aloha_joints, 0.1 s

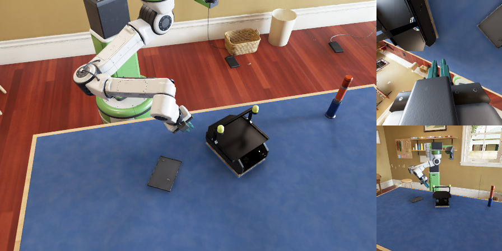R joints 92 72 -87 125 105 -86 45, 682 -147 910, -3 53 -85, -21 -83 -52, 10. Torso joints 376. Base. Camera 1266 -677 1819, -49 44 -75, 67 74 0
[1.601, 1.261, -1.513, 2.176, 1.830, -1.508, 0.788, 0.10, 0.376, 0.000, 0.000, 0.000]

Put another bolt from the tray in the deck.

[1.665, 1.255, -1.545, 2.105, 1.908, -1.503, 0.925, 0.10, 0.376, 0.000, 0.000, 0.000]
